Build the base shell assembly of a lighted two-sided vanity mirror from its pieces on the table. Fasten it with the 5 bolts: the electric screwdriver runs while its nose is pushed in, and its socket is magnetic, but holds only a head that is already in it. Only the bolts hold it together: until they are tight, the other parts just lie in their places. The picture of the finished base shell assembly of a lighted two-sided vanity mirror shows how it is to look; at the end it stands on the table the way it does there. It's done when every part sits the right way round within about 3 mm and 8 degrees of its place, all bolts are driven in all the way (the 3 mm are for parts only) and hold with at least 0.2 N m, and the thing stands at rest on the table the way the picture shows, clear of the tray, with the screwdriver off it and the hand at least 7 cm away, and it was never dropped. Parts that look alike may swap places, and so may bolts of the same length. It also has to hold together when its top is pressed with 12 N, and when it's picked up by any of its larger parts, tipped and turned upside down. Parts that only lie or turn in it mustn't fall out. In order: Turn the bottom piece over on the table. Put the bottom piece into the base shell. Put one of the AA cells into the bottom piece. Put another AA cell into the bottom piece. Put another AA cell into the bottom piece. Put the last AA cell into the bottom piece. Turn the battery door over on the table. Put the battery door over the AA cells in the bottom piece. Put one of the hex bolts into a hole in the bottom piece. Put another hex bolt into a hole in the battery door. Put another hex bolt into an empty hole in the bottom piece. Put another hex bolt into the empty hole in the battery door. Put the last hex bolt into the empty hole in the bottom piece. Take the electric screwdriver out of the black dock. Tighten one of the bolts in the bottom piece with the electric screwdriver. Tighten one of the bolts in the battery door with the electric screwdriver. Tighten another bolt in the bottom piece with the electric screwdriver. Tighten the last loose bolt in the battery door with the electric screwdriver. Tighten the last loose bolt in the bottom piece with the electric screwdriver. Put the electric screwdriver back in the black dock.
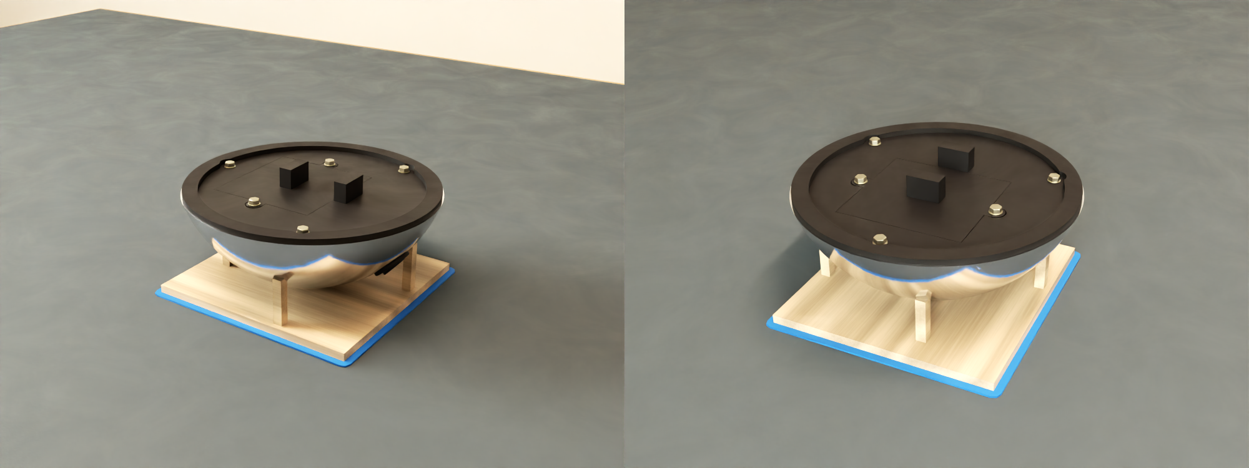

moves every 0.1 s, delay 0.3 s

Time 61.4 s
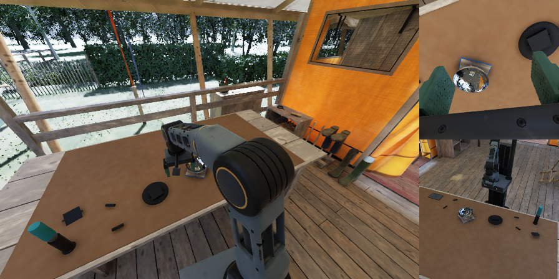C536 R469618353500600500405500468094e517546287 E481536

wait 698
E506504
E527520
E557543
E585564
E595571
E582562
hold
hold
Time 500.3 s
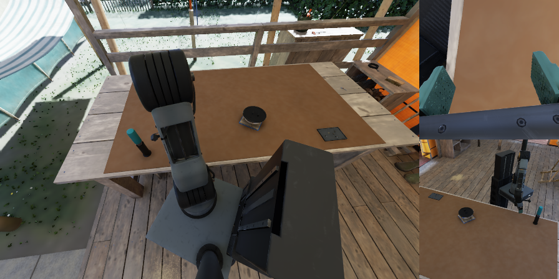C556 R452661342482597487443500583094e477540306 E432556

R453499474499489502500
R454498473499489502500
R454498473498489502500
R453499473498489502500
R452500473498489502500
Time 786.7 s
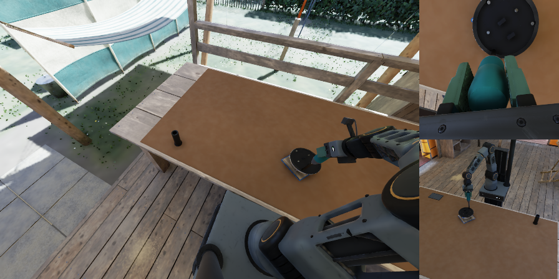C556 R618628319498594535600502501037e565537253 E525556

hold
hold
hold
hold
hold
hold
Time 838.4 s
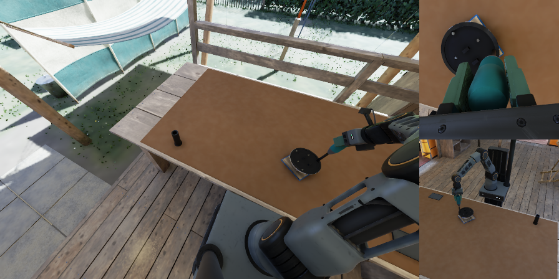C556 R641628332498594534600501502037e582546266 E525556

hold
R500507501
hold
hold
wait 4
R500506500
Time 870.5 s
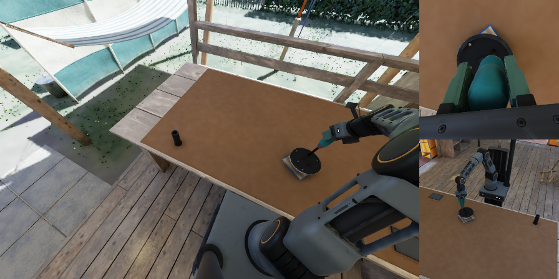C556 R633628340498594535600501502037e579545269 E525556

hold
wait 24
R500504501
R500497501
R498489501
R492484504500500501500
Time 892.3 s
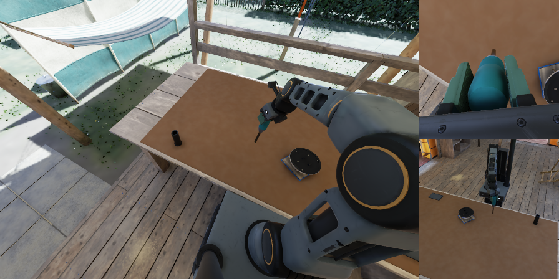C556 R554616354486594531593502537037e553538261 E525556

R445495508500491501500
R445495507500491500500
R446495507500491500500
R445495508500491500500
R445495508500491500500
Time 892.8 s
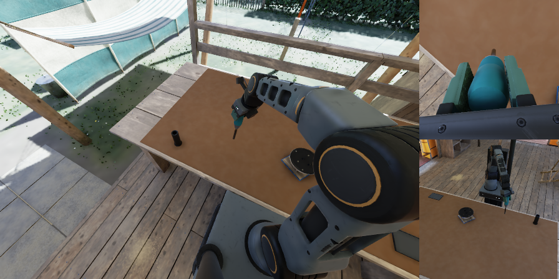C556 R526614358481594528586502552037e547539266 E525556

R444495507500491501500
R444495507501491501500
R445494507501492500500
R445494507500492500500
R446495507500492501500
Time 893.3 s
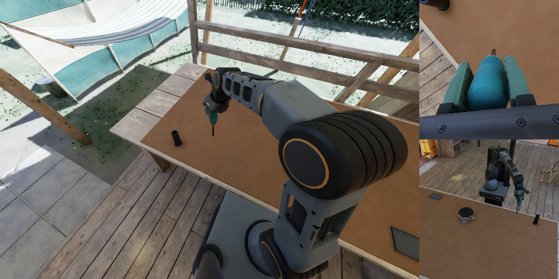C556 R497612362477594524576502565037e538544274 E525556

R447495507500491501500
R447494507501491500500
R451495507501492500500
R457496506500494501500
R466498505500495501500
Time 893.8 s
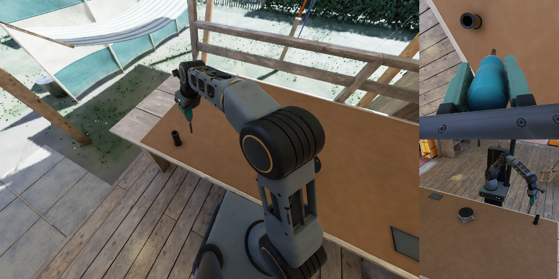C556 R469610365474594521565501576037e524554284 E525556

R475499503501496501500
R486502502
R495503500500499500500
R500503500
hold
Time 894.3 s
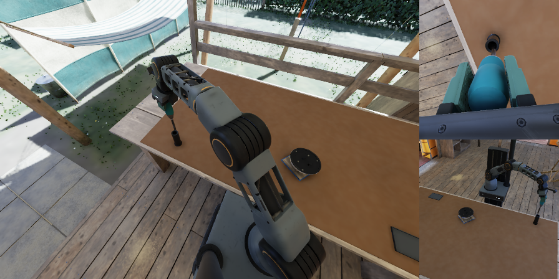C556 R450609368472594519558501582037e515565290 E525556

hold
hold
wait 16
R500502500
R501508500
R501516500
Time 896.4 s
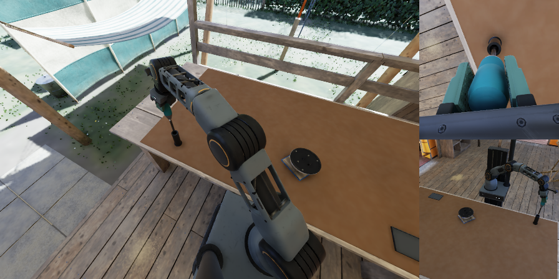C556 R450611368472594519557501582037e514565291 E525556

R501524499
R500531499
R500536499
R501536500
R501533500
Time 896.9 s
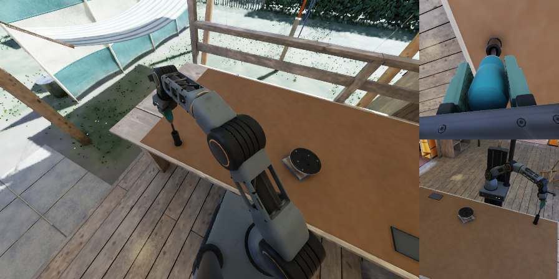C556 R450621368472594519557501582037e514566291 E525556

R501525500
R501517499
R500510499
R500505500
R500503500
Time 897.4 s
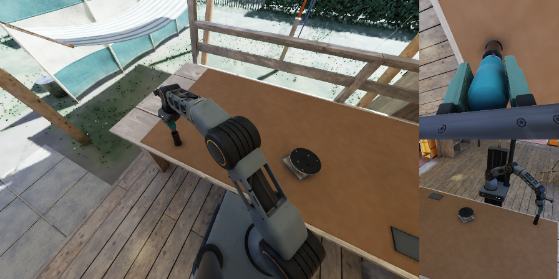C556 R450637368472594518557501582037e513569293 E525556

R501500500
hold
hold
hold
hold
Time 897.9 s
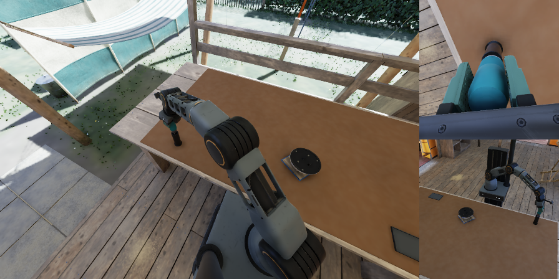C556 R450639368472594519557501582037e513569293 E525556

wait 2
R500500499
R500502499
R501504500
R501504500
R501503500
R500503500
R500504500
R500504500
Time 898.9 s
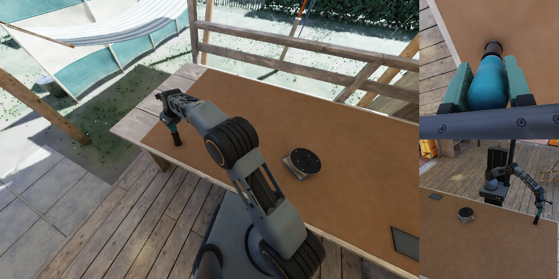C556 R450641368472594518557501582037e512570293 E525556

hold
hold
hold
hold
hold
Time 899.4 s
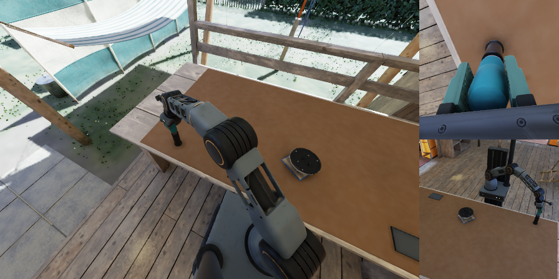C556 R450642368472594518557502582037e512570294 E525556

hold
R500501501501500501539
hold
hold
hold
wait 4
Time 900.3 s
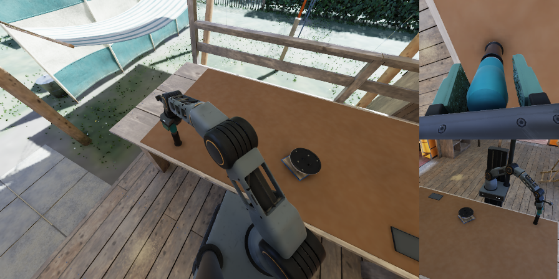C556 R450642368471594519557501582063e512570294 E525556

hold
R500494500
R500487500
R501478500
R501472499
R502468498
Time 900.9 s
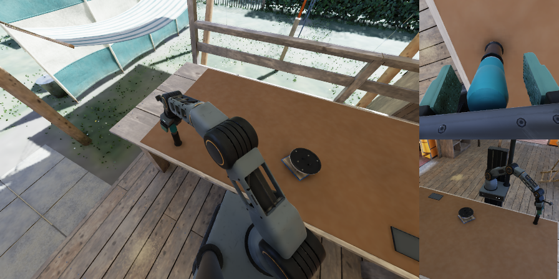C556 R450641368471594519557501582076e513569293 E525556

R503469496
R508470491
R512472485
R514475482
R513481483
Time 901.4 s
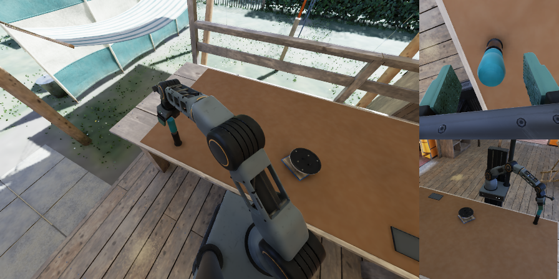C556 R451626367471594519557501582076e516563289 E525556

R510487487
R507491491
R504495495
hold
hold
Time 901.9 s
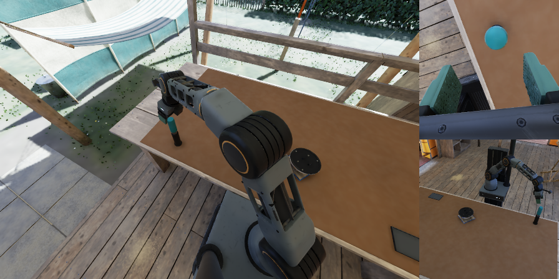C556 R457616359471594519557501582076e521554282 E525556

hold
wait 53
E489500
E464499
E429497
E396496
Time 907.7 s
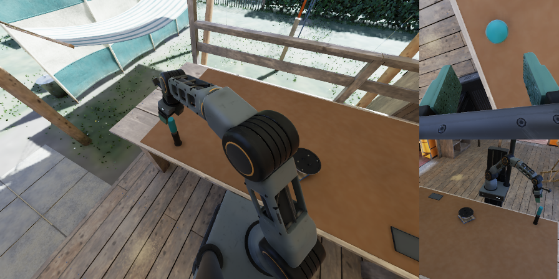C556 R458615358471594519557501582076e521553281 E525556

E373495
E366495
E374495
E399496
E436497
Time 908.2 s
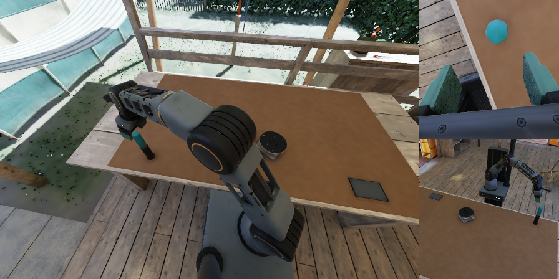C555 R408615327466594505517501599076e498554285 E500555

hold
hold
hold
hold
hold
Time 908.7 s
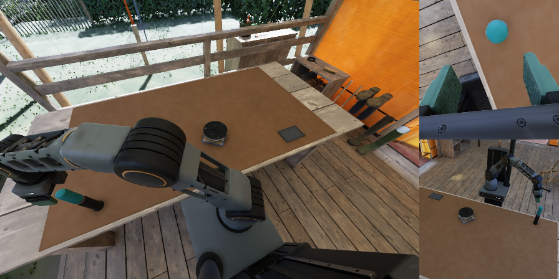C554 R376616280467594490475501597076e476554279 E475554

hold
hold
hold
hold
hold
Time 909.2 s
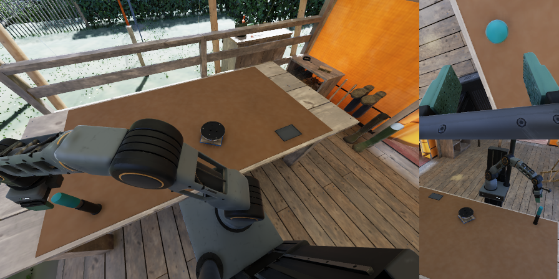C554 R376616279467594490474501597076e476554279 E475554

hold
hold
hold
hold
hold
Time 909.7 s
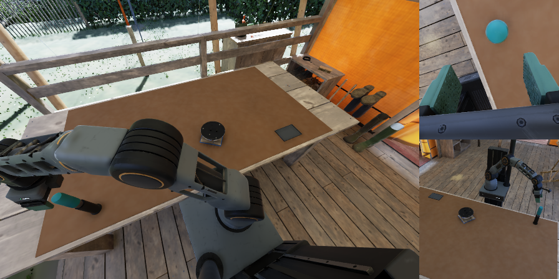C554 R376616279467594490474501597076e476554279 E475554

done
